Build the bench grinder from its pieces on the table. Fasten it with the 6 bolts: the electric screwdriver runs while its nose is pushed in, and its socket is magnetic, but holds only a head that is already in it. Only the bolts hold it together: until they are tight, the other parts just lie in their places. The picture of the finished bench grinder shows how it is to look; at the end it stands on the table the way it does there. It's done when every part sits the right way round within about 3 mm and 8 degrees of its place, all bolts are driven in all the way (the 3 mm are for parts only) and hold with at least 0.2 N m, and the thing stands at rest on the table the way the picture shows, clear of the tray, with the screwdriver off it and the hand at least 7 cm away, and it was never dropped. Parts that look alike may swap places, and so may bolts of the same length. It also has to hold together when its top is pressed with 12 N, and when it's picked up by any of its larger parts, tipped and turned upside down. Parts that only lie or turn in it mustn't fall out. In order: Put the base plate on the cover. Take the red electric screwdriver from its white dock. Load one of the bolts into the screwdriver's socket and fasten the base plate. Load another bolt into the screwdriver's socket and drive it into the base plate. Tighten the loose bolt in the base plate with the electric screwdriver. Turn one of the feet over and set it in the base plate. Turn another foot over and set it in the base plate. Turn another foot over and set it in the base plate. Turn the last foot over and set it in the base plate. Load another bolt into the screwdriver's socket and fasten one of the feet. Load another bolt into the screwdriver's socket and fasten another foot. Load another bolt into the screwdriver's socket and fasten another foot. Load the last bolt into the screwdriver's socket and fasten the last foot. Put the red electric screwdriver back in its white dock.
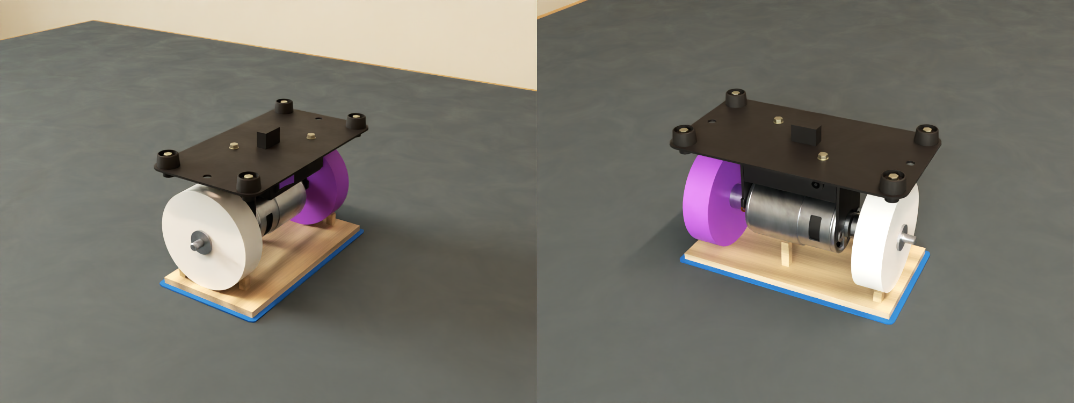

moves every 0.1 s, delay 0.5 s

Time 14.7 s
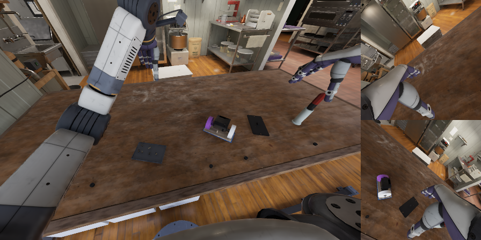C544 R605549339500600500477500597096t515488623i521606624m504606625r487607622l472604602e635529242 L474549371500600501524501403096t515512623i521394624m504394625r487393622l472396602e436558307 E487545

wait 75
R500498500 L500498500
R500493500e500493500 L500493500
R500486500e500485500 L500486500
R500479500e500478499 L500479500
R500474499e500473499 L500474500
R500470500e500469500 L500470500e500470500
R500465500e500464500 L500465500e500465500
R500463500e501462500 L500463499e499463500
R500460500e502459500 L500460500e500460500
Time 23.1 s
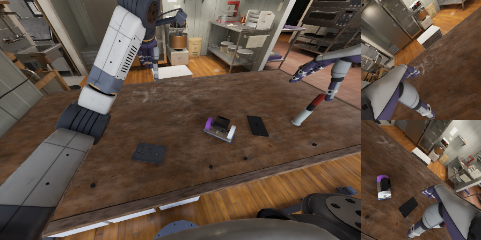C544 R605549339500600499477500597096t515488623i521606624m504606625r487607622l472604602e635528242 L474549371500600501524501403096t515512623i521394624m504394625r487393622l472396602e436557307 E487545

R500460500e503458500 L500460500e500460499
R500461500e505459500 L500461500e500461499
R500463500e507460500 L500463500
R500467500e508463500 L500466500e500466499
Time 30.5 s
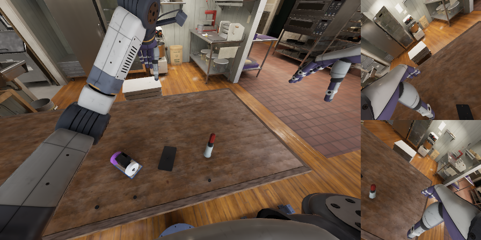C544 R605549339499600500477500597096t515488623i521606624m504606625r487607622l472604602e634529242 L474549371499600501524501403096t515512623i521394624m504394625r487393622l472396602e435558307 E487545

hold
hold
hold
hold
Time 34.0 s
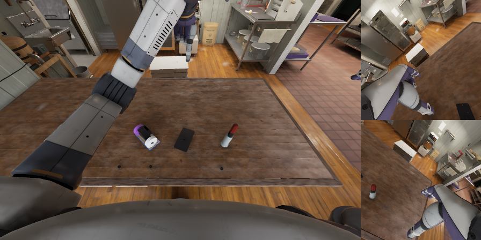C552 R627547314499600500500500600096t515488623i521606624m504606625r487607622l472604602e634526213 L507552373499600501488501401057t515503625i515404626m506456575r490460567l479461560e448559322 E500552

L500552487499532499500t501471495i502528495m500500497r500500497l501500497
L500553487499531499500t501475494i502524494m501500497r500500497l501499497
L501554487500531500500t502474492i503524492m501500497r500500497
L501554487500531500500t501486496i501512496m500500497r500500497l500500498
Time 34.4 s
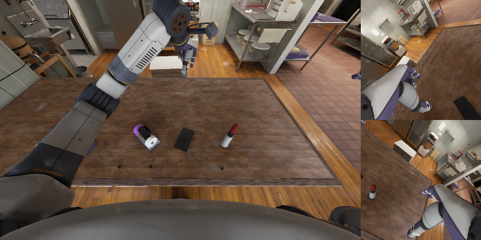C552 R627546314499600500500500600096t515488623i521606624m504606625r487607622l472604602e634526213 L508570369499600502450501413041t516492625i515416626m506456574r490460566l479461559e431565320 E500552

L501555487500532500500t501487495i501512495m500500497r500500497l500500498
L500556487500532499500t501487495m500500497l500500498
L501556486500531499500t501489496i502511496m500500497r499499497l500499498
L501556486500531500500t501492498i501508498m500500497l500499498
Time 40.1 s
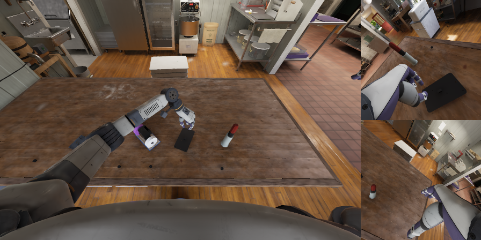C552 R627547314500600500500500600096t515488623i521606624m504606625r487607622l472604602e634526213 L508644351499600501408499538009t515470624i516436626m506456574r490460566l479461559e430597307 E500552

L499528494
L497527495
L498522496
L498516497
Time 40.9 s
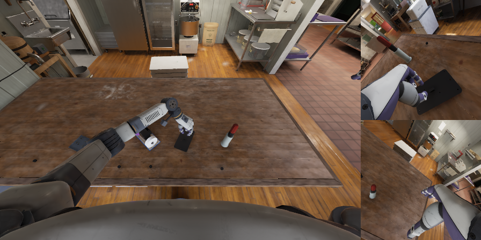C552 R627547314500600500500500600096t515488623i521606624m504606625r487607622l472604602e634526213 L507658348499600501408499538009t515470624i516436626m506456574r490460566l479461559e430602303 E500552

hold
hold
hold
hold
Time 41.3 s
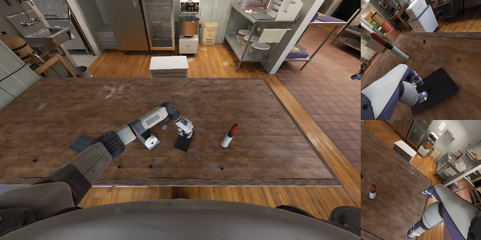C552 R627547314500600500500500600096t515488623i521606624m504606625r487607622l472604602e634526213 L507662347499600501408499538009t515470624i516436626m506456574r490460566l479461559e431604302 E500552

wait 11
L500501500
L500503500
L500506500500499500500
L500507500
L500507500
L500506500
L500506500
L500505500
L500504500
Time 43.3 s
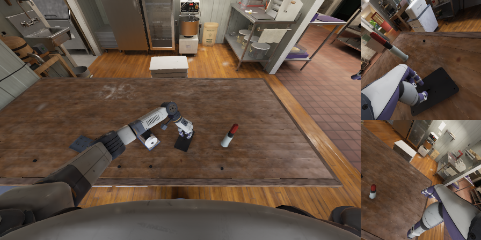C552 R627547314500600500500500600096t515488623i521606624m504606625r487607622l472604602e634526213 L507664347499600501407499538009t515470624i516436626m506456574r490460566l479461559e431604301 E500552

L499503500
L499503500
L500503500
L500503500
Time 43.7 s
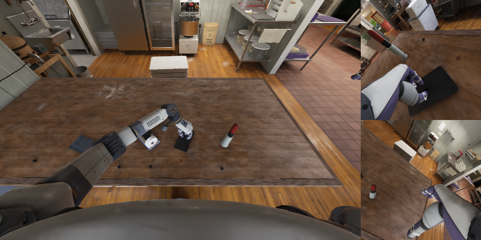C552 R627547314500600500500500600096t515488623i521606624m504606625r487607622l472604602e634526213 L507666347499600501407499538009t515470624i516436626m506456574r490460566l479461559e432605301 E500552

L500503500
L500503500
L500500500
hold
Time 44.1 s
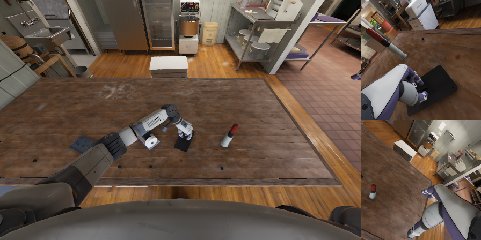C552 R627547314500600500500500600096t515488623i521606624m504606625r487607622l472604602e634526213 L506667347499600501407499538009t515470624i516436626m506456574r490460566l479461559e432605301 E500552

Li499500500
hold
hold
hold
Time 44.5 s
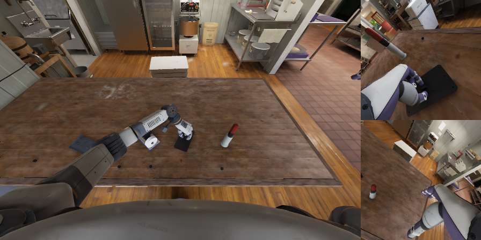C552 R627547314500600500500500600096t515488623i521606624m504606625r487607622l472604602e634526213 L507668347500600501407499538008t515470624i516437626m506456574r490460566l479461559e432606301 E500552

Lt500498501i500504500
Lt500496501
Lt500496500
Lt500495499i501506499
L500501500t500496500i501503500
Lt500496499i500504499
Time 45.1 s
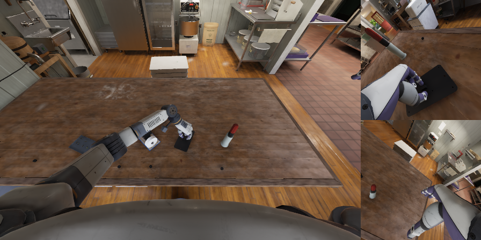C552 R627547314500600500500500600096t515488623i521606624m504606625r487607622l472604602e634526213 L506668347499600501407499538008t515470624i515437626m506456574r490460566l479461559e432606301 E500552

L499502500t501492498i501508497m500500498r500499498l500500498
Lt501491496i502509496m500500497r500500497l501500497
L499502500t501492497
Lt501491497i502510496m500500497r500500497l501499497
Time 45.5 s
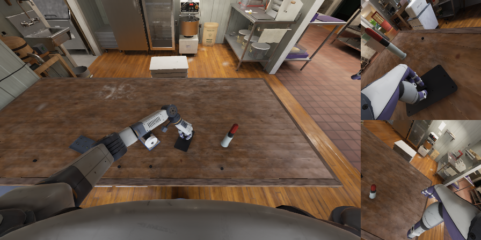C552 R627547314500600500500500600096t515488623i521606624m504606625r487607622l472604602e634526213 L506668347499600501407499538001t515465624i516442626m506456574r490460566l479461559e432605301 E500552

Lt501489496i502512495m500500497r500500497
L499502499t501488496i502513495m500500497l500500498
Lm500500497r499500497l500500498
Lm500500497l500500498
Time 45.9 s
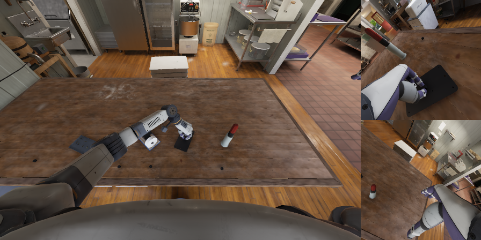C552 R627547314500600500500500600096t515488623i521606624m504606625r487607622l472604602e634526213 L506668347499600501407499538000t515462624i516444625m506456573r490459564l479461558e432606301 E500552

Lm500500497r500499497l500499498
Lm500500497l500499498
Lm500500497r500499498
Lr500499499
Lm500499498l500499499
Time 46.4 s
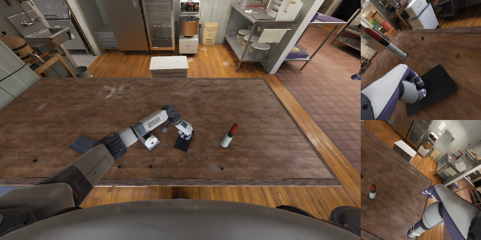C552 R627547314500600500500500600096t515488623i521606624m504606625r487607622l472604602e634526213 L506668347500600501407499538000t516462623i517444624m506456568r490460560l479460554e432606301 E500552

Lr499499499
Lr499499499
Lr499499499
hold
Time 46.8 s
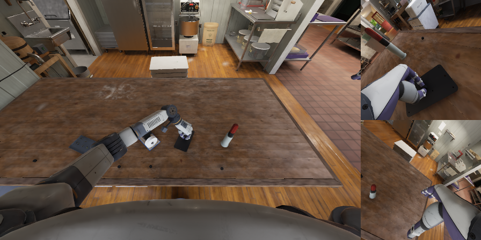C552 R627547314500600500500500600096t515488623i521606624m504606625r487607622l472604602e634526213 L506668347500600501407499538000t516462623i517444624m506456564r490459557l479459552e432606301 E500552

hold
hold
hold
hold
hold
hold
Lt502488496
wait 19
Li501512496
hold
hold
L500501500
L500498500
L498493501
L496486501500498500500i502512495
L492478504501494500500t502487495i502513495
L486473507500490500500
L477470511500486500500
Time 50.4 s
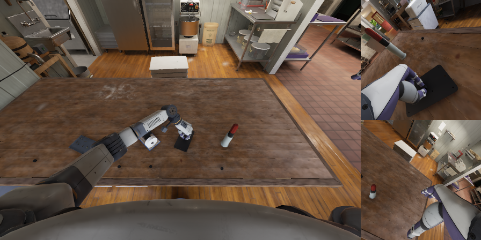C552 R627547314500600500500500600096t515488623i521606624m504606625r487607622l472604602e634526213 L506668347499600500407499538000t515462624i516444625m506455563r489457556l478458551e432606301 E500552

L471469513500483500500
L467469514500481500500
L467469515500481500500
L467470515500481500500
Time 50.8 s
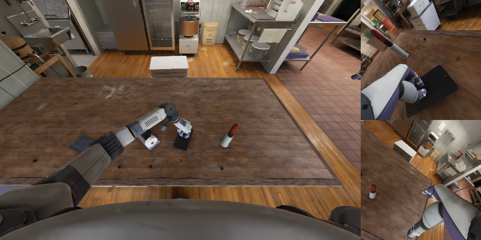C552 R627547314500600500500500600096t515488623i521606624m504606625r487607622l472604602e634526213 L504663348499600501406499533000t516462623i516444625m506455563r489457556l478458551e429605301 E500552

L468471515500481500500
L467475515500480500500
L467479516500480500500
L466484515500481500500
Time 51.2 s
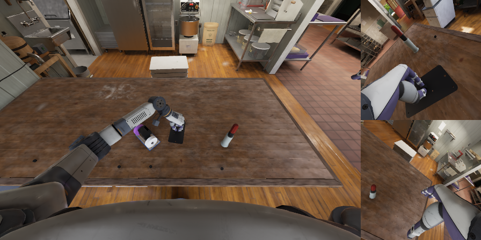C552 R627547314499600500500500600096t515488623i521606624m504606625r487607622l472604602e634526213 L492650353499600501400499508000t516462623i516444625m506455563r489457556l478458551e415602298 E500552

L467488515500481500500i502514495
L467492515500480500500e479493490
L467495514500480500500
L467496514500481500500
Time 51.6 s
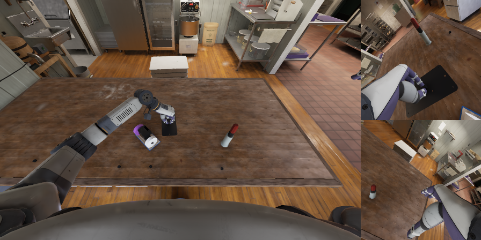C552 R627547314499600500500500600096t515488623i521606624m504606625r487607622l472604602e634526213 L481641359499600501401499485000t516462623i516444625m506455563r489457556l478458551e407599296 E500552

L467496514500481500500
L468496514500481500500
L470497513500483500500
L476498511500486500500t501487496
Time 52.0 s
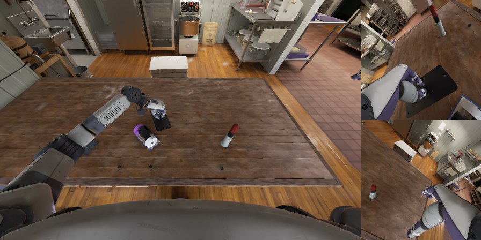C552 R627547314500600500500500600096t515488623i521606624m504606625r487607622l472604602e634526213 L466636365499600501410499457000t516462623i516444625m506455563r489457556l478458551e397596292 E500552

L483498508501490500500
L491499504500494501500
hold
hold
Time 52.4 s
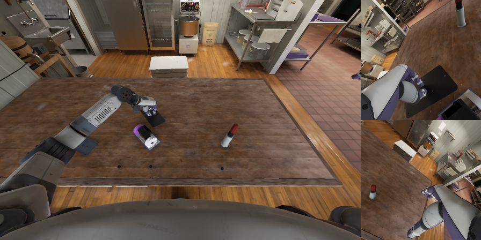C552 R627547314500600500500500600096t515488623i521606624m504606625r487607622l472604602e634526213 L454635370499600500423500436000t516462623i516444625m506455563r489457556l478458551e392594288 E500552

hold
L500500500
hold
Li503514494
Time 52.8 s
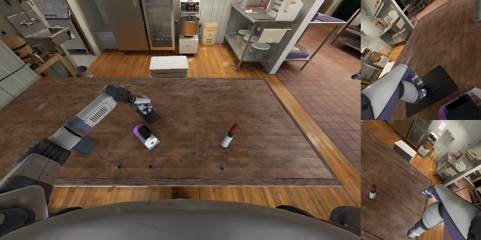C552 R627547314500600500500500600096t515488623i521606624m504606625r487607622l472604602e634526213 L450635373499600500429499429000t515462624i516444625m506455563r489457556l478458551e390594287 E500552

hold
hold
hold
Lt502487495
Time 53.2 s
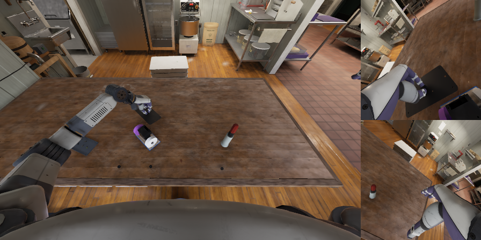C552 R627547314500600500500500600096t515488623i521606624m504606625r487607622l472604602e634526213 L449635373499600500429499429000t515462624i516444625m506455563r489457556l478458551e390594287 E500552

hold
hold
hold
hold
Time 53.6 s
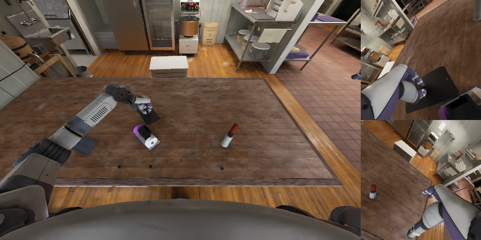C552 R627547314500600500500500600096t515488623i521606624m504606625r487607622l472604602e634526213 L449635373499600500429499429000t515462624i518445625m506455563r489457556l478458551e390594287 E500552

hold
Lt503487495
hold
hold
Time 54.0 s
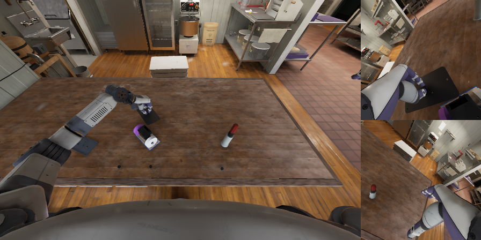C552 R627547314500600500500500600096t515488623i521606624m504606625r487607622l472604602e634526213 L450635373499600500429499429000t515462624i518445625m506455563r489457556l478458551e390594287 E500552

hold
hold
hold
hold
hold
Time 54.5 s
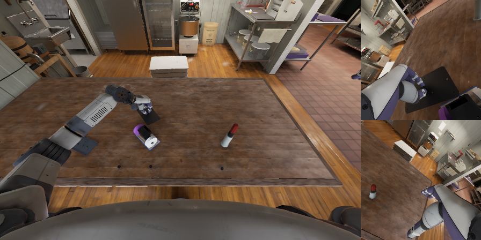C552 R627547314500600500500500600096t515488623i521606624m504606625r487607622l472604602e634526213 L450635373499600500429499429000t516462624i518445625m506455563r490457556l478458551e390594287 E500552

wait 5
Lt503487495
hold
Li501513495
hold
hold
hold
hold
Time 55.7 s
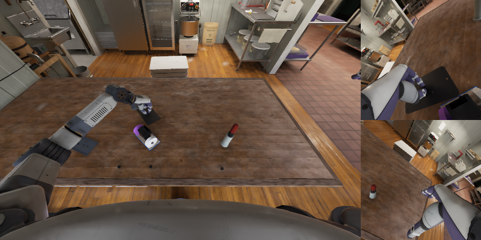C552 R627547314500600500500500600096t515488623i521606624m504606625r487607622l472604602e634526213 L449635373499600500429499429000t516462624i518445625m506455563r489457556l478458551e390594287 E500552

hold
L500499499
L499500496501499499500
L499501491501498499500
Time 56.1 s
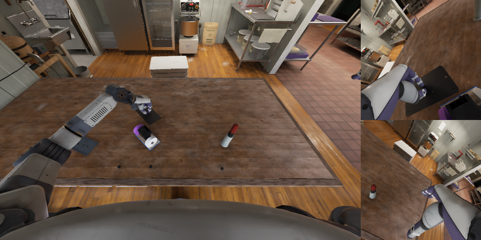C552 R627547314500600500500500600096t515488623i521606624m504606625r487607622l472604602e634526213 L449635373499600500429499429000t516462623i517444625m506455563r489457556l478458551e390594287 E500552

L497502483501496500500
L497503476501495500500
L494504469501494500500t502487496
L494505466501494499500
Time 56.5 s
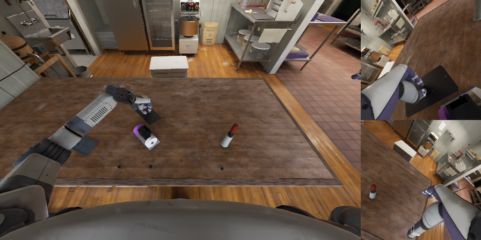C552 R627547314500600500500500600096t515488623i521606624m504606625r487607622l472604602e634526213 L450635372499600500429499429000t516462623i517444625m506455563r490457556l478458551e390594287 E500552

L493504466501494499500
L494506468501494499500
L495507473501495499500i502514494
L497510481500496500500
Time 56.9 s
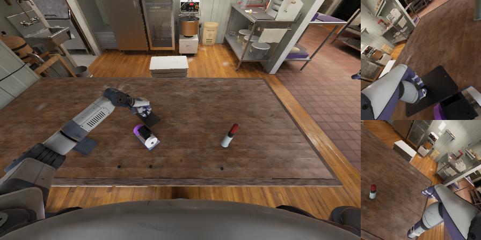C552 R627547314499600500500500600096t515488623i521606624m504606625r487607622l472604602e634526213 L448636366499600502433501426000t516462623i517444625m506455563r489457556l478458551e385595279 E500552

L499512489500498500500
L500513495
L501511498t502487495
L501508500
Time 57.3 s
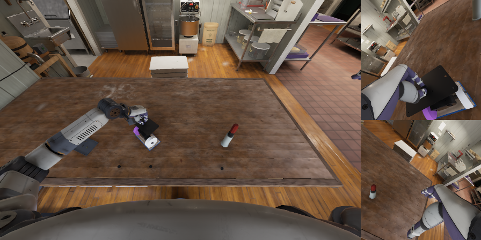C552 R627547314499600500500500600096t515488623i521606624m504606625r487607622l472604602e634526213 L446638353500600504439503421000t516462624i517444625m506455563r489457556l478458551e378594269 E500552

hold
hold
hold
hold
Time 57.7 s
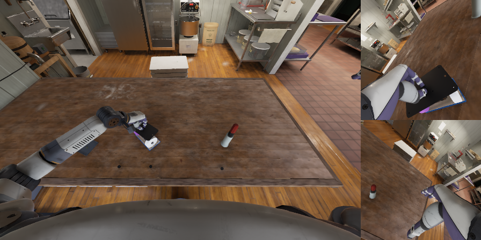C552 R627547314500600500500500600096t515488623i521606624m504606625r487607622l472604602e634526213 L445643349500600504441503419000t516462624i516445625m506455563r489457556l478458551e377595266 E500552

hold
hold
hold
hold
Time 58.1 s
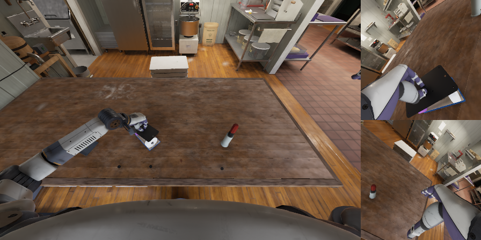C552 R627547314500600500500500600096t515488623i521606624m504606625r487607622l472604602e634526213 L446644349500600504441503419000t516462624i516445625m506455563r489457556l478458551e377596266 E500552

hold
hold
hold
Lt501487495
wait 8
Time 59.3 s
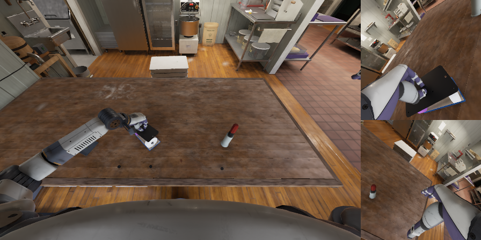C552 R627547314500600500500500600096t515488623i521606624m504606625r487607622l472604602e634526213 L446644349500600504441503419000t516462624i516445625m506455563r489457556l478458551e377596266 E500552

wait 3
L500499499500502500500
L500499499500506500500
L500499500500510500500
L500500500500511500500
L500501500500509500500
L500503500
L500502500
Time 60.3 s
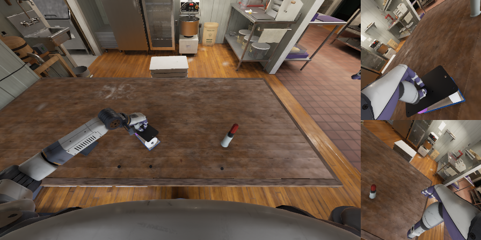C552 R627547314500600500500500600096t515488623i521606624m504606625r487607622l472604602e634526213 L446644349501600504439503421000t516462624i516445625m506455563r489457556l478458551e377595266 E500552

hold
L500501499
L500502500
L500502500
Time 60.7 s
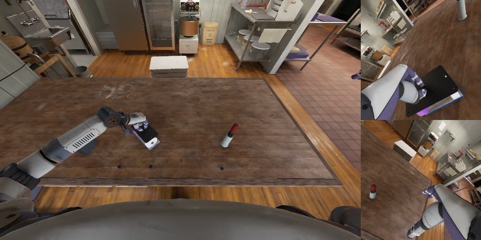C552 R627547314500600500500500600096t515488623i521606624m504606625r487607622l472604602e634526213 L446645349501600504430503428000t516462624i516445625m506455563r489457556l478458551e377594267 E500552

L500502500
hold
L500501500
L500499500
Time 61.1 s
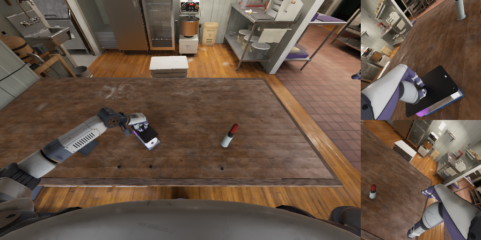C552 R627547314500600500500500600096t515488623i521606624m504606625r487607622l472604602e634526213 L446645349501600504430503428000t516462624i516445625m506455563r489457556l478458551e377594267 E500552

hold
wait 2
Li502511496
hold
L500500500t501489496i502510496
